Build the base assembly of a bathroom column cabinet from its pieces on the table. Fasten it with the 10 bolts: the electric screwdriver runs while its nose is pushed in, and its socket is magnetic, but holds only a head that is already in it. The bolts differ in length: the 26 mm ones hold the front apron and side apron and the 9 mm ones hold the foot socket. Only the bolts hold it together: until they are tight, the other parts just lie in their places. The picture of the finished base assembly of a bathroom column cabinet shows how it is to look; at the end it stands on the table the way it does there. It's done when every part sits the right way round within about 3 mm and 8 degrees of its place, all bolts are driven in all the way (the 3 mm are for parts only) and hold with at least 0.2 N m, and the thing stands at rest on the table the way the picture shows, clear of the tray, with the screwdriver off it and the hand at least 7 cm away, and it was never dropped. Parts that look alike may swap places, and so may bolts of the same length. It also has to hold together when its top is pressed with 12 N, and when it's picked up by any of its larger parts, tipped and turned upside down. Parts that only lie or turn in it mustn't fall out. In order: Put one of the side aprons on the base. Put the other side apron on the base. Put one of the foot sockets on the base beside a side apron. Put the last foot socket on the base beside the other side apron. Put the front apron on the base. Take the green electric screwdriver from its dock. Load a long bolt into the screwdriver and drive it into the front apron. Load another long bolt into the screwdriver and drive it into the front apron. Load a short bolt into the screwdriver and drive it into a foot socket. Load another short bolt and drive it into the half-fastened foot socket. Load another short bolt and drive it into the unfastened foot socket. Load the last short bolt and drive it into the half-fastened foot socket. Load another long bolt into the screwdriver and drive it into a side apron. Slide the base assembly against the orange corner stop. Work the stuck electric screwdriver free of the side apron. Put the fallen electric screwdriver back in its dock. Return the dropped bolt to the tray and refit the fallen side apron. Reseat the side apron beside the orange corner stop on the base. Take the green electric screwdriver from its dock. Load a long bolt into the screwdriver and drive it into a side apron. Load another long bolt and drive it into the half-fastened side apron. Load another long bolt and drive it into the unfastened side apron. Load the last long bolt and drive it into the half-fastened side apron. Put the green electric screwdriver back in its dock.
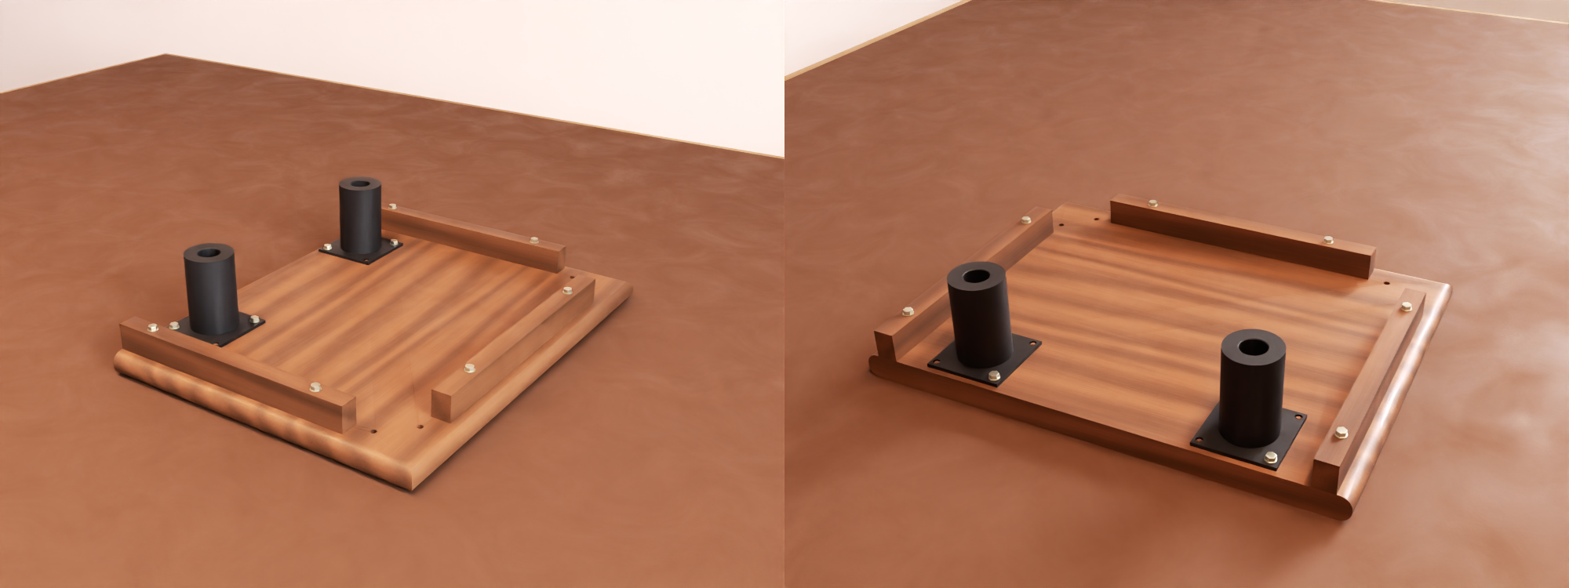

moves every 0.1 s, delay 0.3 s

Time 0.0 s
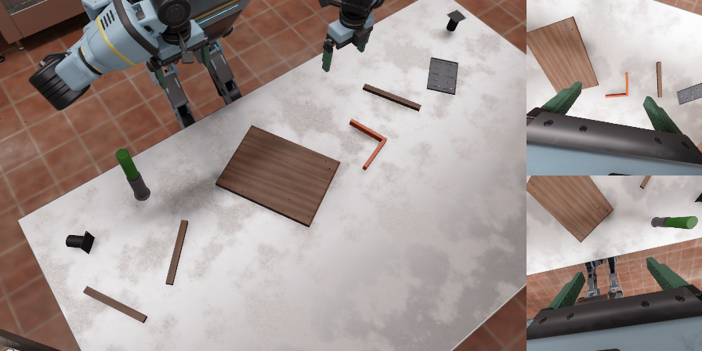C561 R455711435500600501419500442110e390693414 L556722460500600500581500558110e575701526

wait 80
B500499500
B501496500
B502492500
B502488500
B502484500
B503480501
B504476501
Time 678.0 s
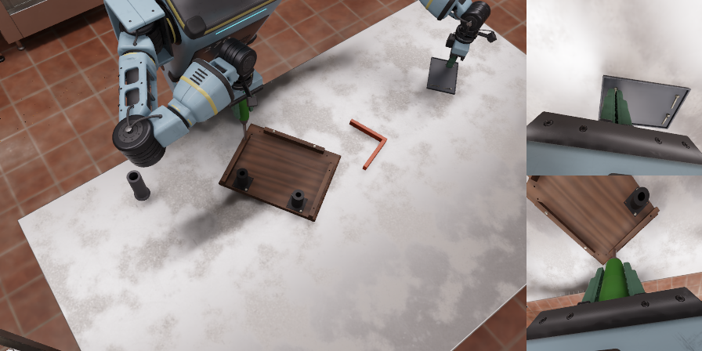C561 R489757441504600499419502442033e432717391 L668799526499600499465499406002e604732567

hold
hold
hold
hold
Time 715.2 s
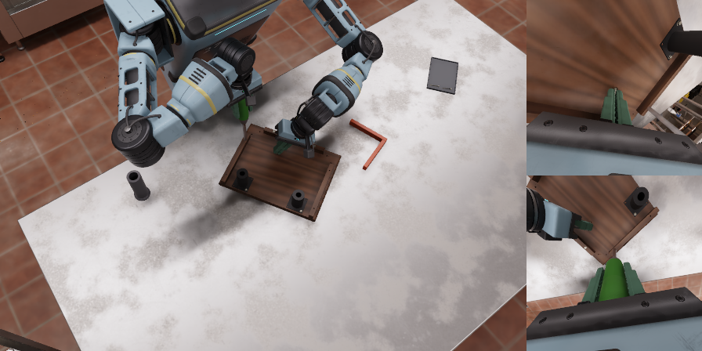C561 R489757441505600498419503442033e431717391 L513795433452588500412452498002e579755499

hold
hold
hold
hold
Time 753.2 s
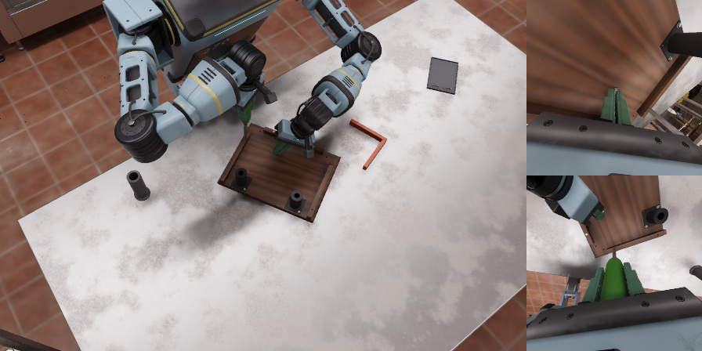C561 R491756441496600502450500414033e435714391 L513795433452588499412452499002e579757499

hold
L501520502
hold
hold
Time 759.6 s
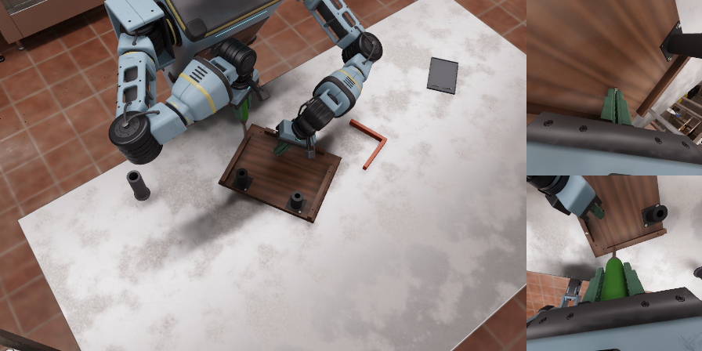C561 R489756442503600500449502414033e431714391 L514795433451587498413451499002e579757499

L499519502
R502499498499500498500
hold
hold
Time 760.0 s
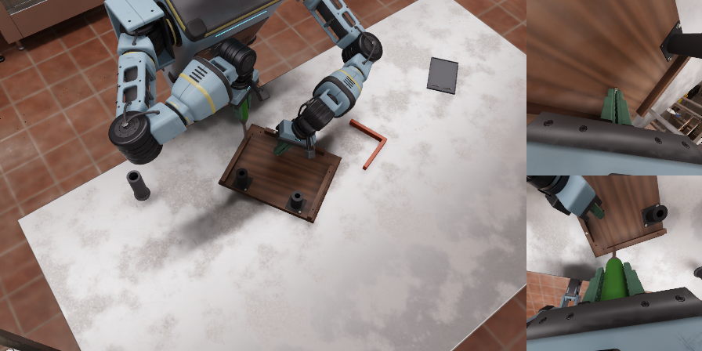C561 R489756442503600500449502414033e431714391 L514795433451587499413451499002e579757499

hold
hold
hold
hold
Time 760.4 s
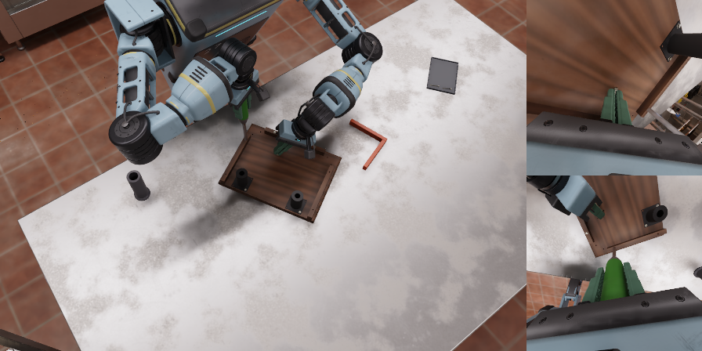C561 R489756442503600500449502414033e431714391 L514795433451587499413451499002e579757499

L499520502
hold
hold
hold
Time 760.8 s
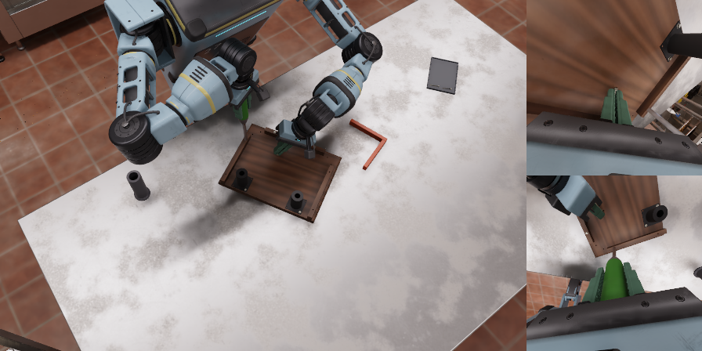C561 R489756442503600500449502414033e431714391 L514795433451587499413451499002e579757499

hold
hold
hold
hold
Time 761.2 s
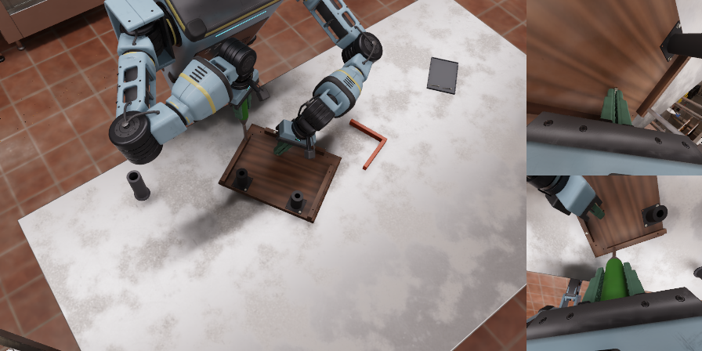C561 R489756442503600500449502414033e431714391 L514795433451587499413451499002e579757499

hold
hold
hold
hold
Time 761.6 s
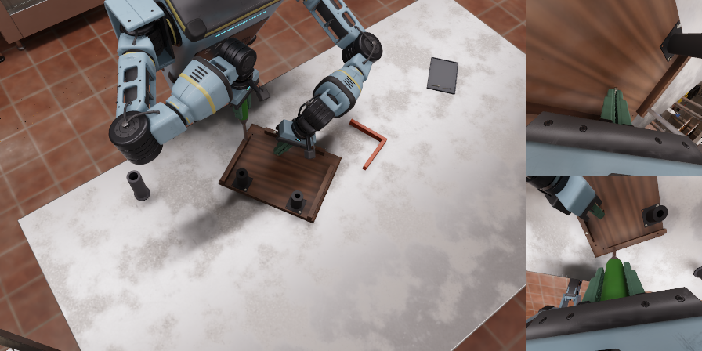C561 R489756442503600500449502414033e431714391 L514795433451587499413451499002e579757499

L499519502
hold
hold
hold
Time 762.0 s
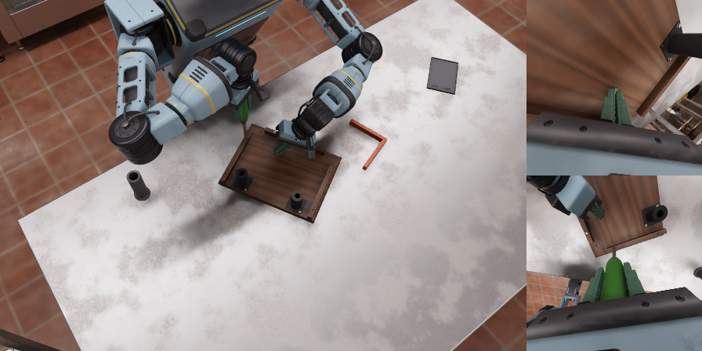C561 R489756442503600500449502414033e431714391 L514795433451587499413451499002e579757499

hold
L499520502
hold
hold
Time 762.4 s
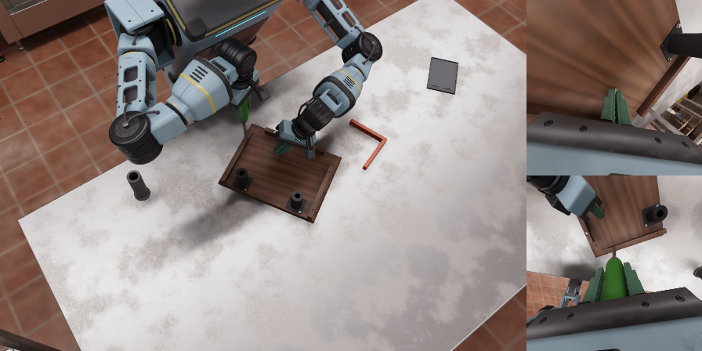C561 R489756442503600500449502414033e431714391 L514795433451587499413451499002e579757499

hold
hold
hold
hold
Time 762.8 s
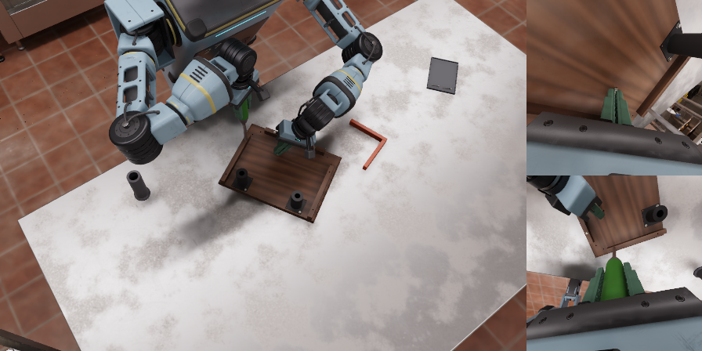C561 R489756442503600500449502414033e431714391 L514795433451587499413451499002e579757499

hold
hold
hold
hold
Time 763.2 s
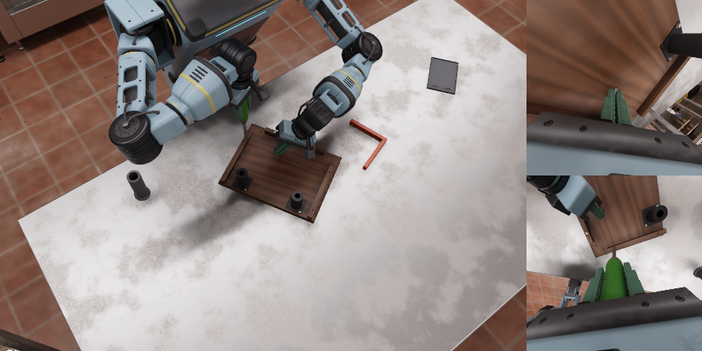C561 R489756442503600500449502414033e431714391 L514795433451587499413451499002e579757499

hold
hold
hold
L499519502
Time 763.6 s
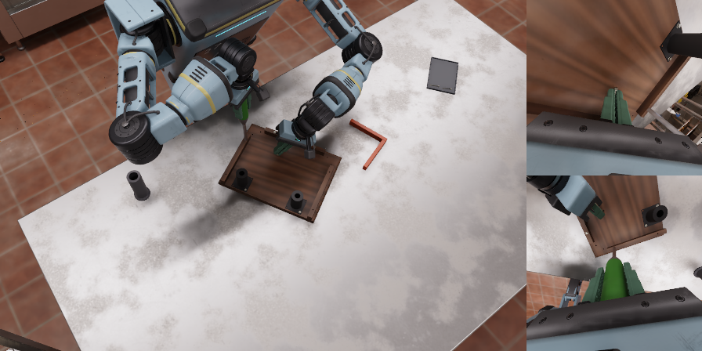C561 R489756442503600500449502414033e431714391 L514795433451587499413451499002e579757499

hold
hold
hold
hold
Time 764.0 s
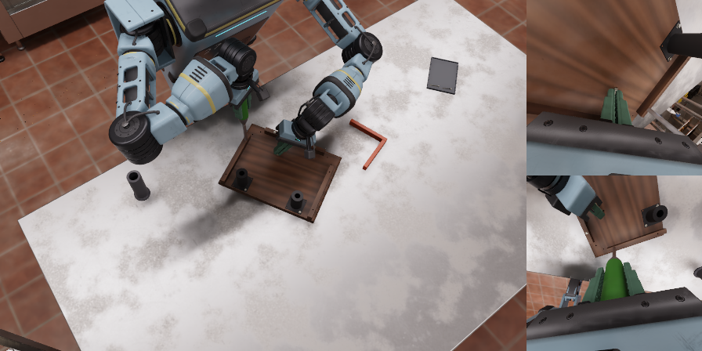C561 R489756442503600500449502414033e431714391 L514795433451587499413451499002e579757499

hold
L499520502
hold
hold
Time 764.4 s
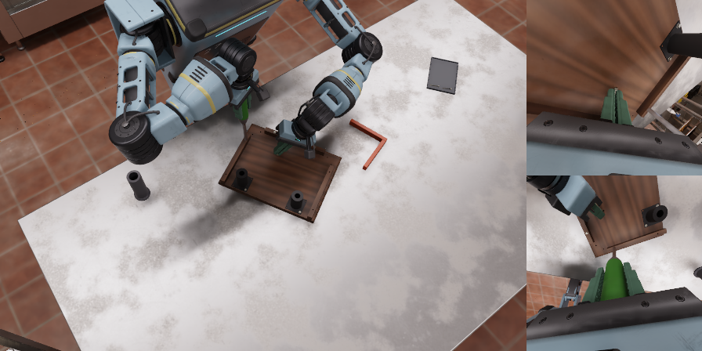C561 R489756442503600500449502414033e431714391 L514795433451587499413451499002e579757499

hold
hold
hold
hold
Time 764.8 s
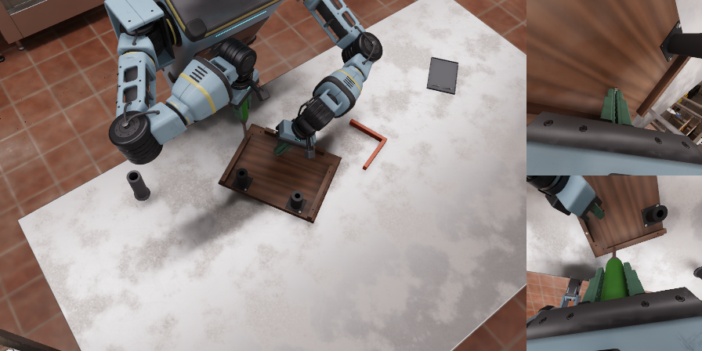C561 R489756442503600500449502414033e431714391 L514795433451587499413451499002e579757499

hold
hold
hold
hold
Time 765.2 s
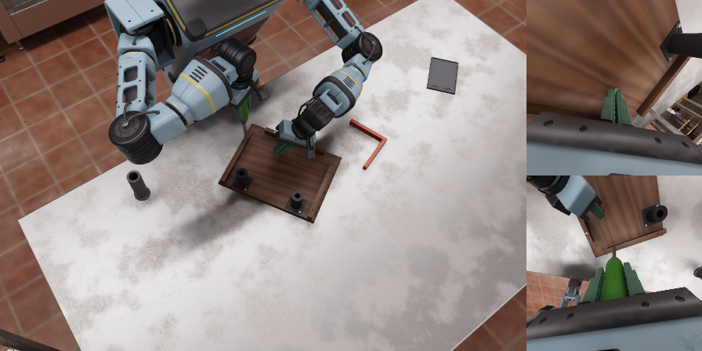C561 R489756442503600500449502414033e431714391 L514795433451587499413451499002e579757499

hold
hold
hold
hold
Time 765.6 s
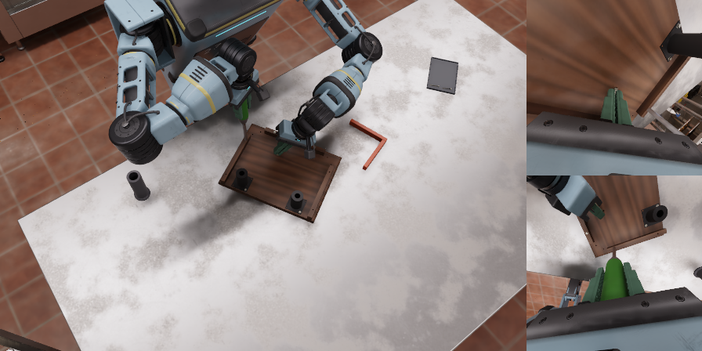C561 R489756442503600500449502414033e431714391 L514795433451587499413451499002e579757499

hold
hold
hold
hold
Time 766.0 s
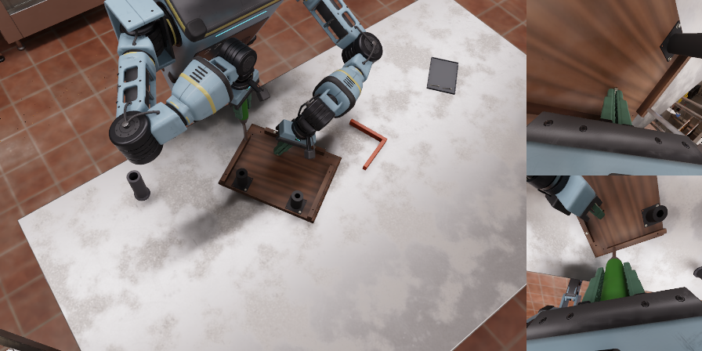C561 R489756442503600500449502414033e431714391 L514795433451587499413451499002e579757499

hold
hold
hold
L499519502
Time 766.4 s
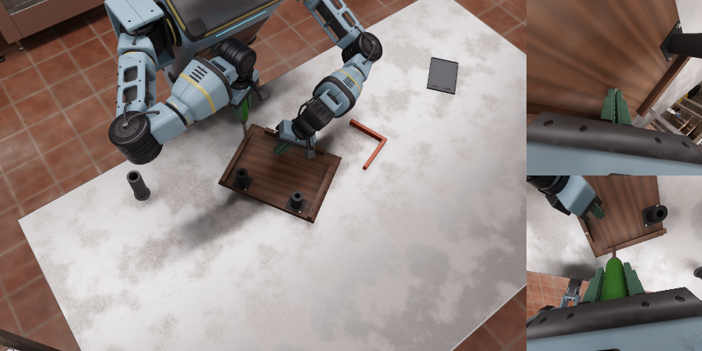C561 R489756442503600500449502414033e431714391 L514795433451587499413451499002e579757499

hold
hold
hold
hold
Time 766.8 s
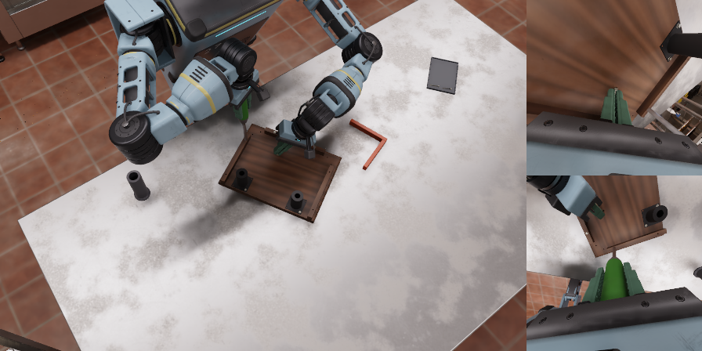C561 R489756442503600500449502414033e431714391 L514795433451587499413451499002e579757499

hold
hold
hold
L499520502
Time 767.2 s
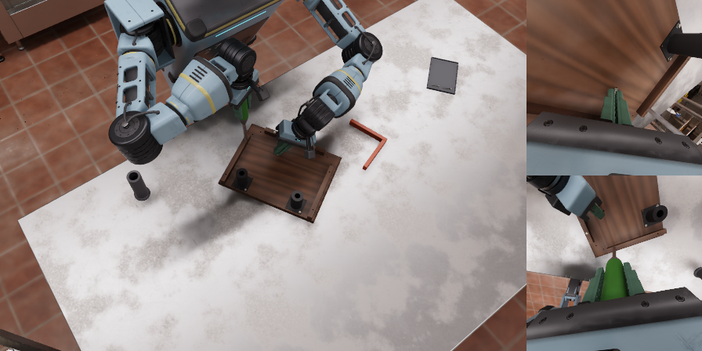C561 R489756442503600500449502414033e431714391 L514795433451587499413451499002e579757499

hold
hold
hold
hold
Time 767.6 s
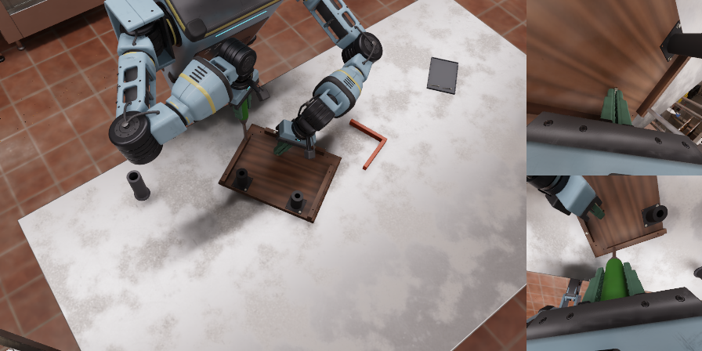C561 R489756442503600500449502414033e431714391 L514795433451587499413451499002e579757499

hold
hold
R501499498
R501499497500500497500
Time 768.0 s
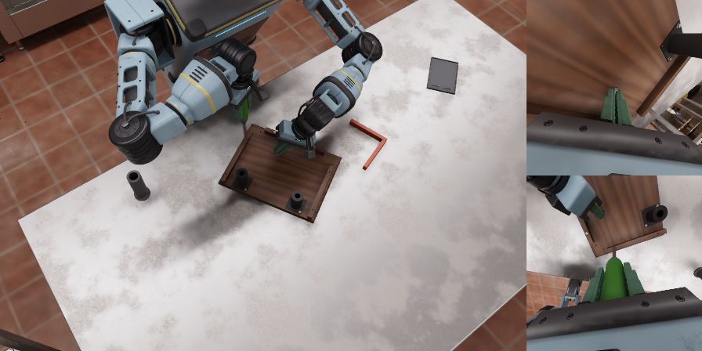C561 R489756442503600500449502414033e431714391 L514795433451587499413451499002e579757499

R501498496501500497500
R501498495502500497500
R501497494502500496500
R500497494503500496500
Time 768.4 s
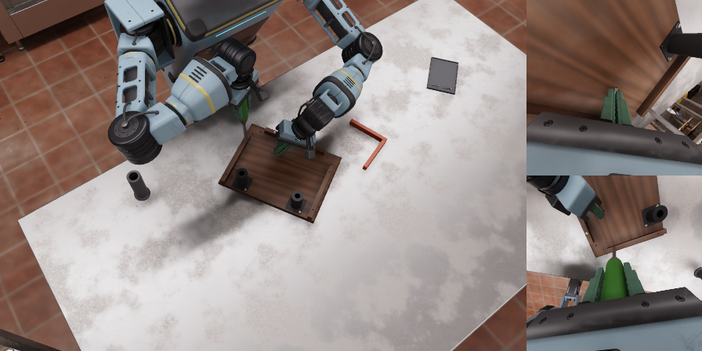C561 R489756442504600500449502414033e430714391 L514795433451587498413451499002e579757499

hold
R501497495
hold
hold
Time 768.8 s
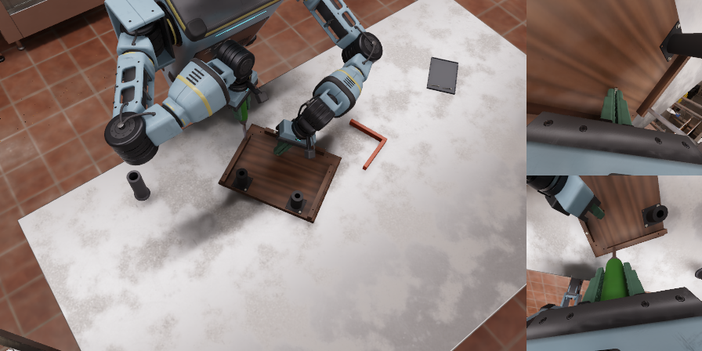C561 R489756441504600502449504414033e428715391 L514795433451587498413451499002e579757499

hold
hold
hold
hold
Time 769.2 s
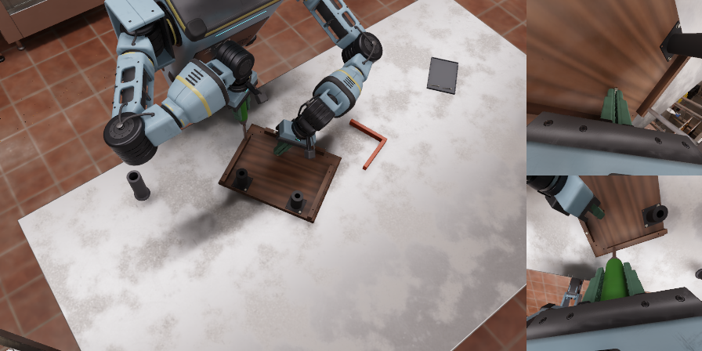C561 R488756441505600503449505414033e427715391 L514795432451587498413451499002e579757499

hold
hold
hold
hold
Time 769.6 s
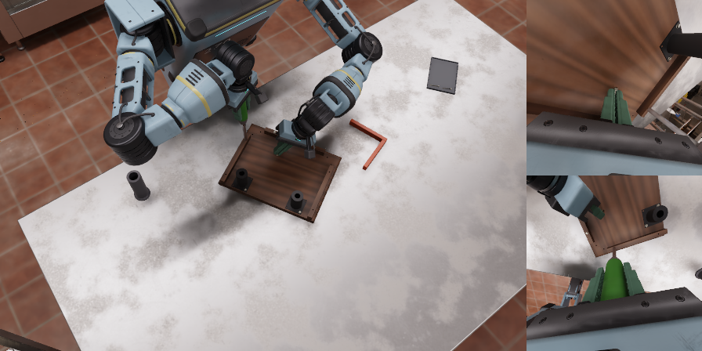C561 R488756441505600503449505414033e427715391 L514795432451587498413451499002e579757499

hold
hold
hold
hold
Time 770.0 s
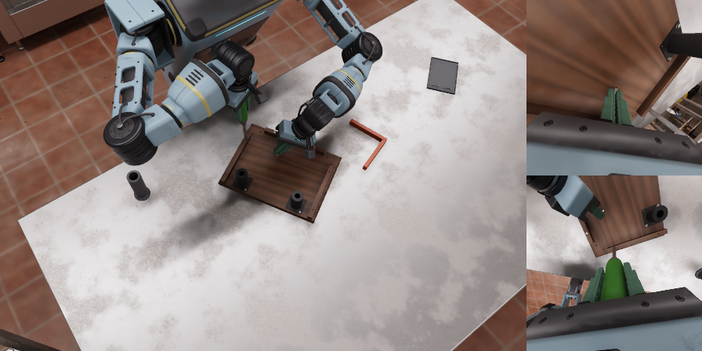C561 R488756441505600503449505414033e427715391 L514795432451587498413451499002e579757499

R501497494503501496500
R500497493504501496500
R500497493504500496500
R500497493505500495500
